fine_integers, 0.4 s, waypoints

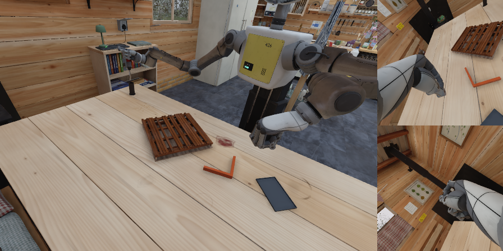R 674 -617 317, 75 63 19, 60 -77 20, 0, tips 25 84 119, 26 83 97, 6 36 62, -12 32 59. L 551 393 259, 0 0 -100, -77 64 0, 0, tips 19 -46 122, 20 -57 123, 7 -47 74, -11 -44 66. Base. Camera 995 581 605, -50 -65 -57, -83 55 9
67419,-61746,31738,-16070,-7889,-21037,0,2544,8420,11892,2553,8266,9708,590,3578,6154,-1216,3240,5879,55100,39288,25896,13276,-28426,35,0,1888,-4563,12176,1959,-5651,12318,725,-4703,7395,-1058,-4401,6586,0,0,0

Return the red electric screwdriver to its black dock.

67403,-61613,27042,-16207,-7949,-20931,120,2821,9610,10892,2519,7687,9572,577,3892,6021,-1230,3533,5604,55098,39303,25890,13272,-28417,55,110,2021,-4745,12138,1982,-5486,12230,718,-4718,7425,-1061,-4399,6593,5,6,1
